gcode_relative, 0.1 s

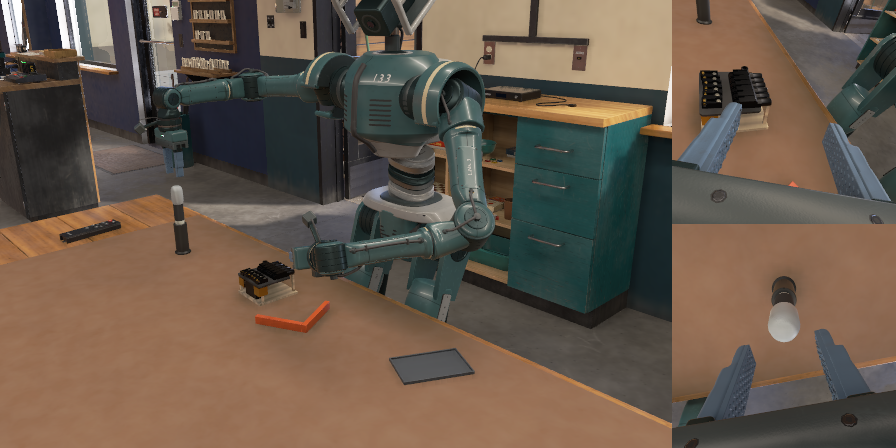R 411 -506 252, 0 0 -100, 2 -100 0, 52. L 377 90 159, -38 -87 -32, -92 40 0, 70. Base. Camera 1211 1233 722, -59 -74 -33, -77 63 -3

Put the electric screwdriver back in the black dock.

T1 G91 G1 X0.3 Y-0.5 Z3.4
